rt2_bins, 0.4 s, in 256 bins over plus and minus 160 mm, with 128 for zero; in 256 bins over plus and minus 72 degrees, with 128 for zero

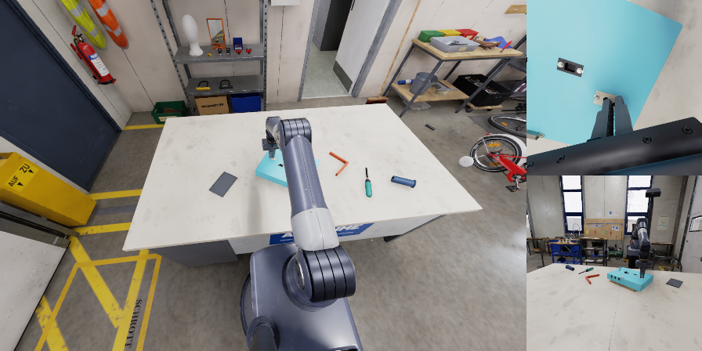R 699 25 83, 0 1 -100, -7 100 1, 6. Base. Head -6 54. Camera 15 146 842, 58 -6 -81, -10 -99 0

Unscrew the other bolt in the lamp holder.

0 128 128 127 129 128 205 255 128 128 128 128 128
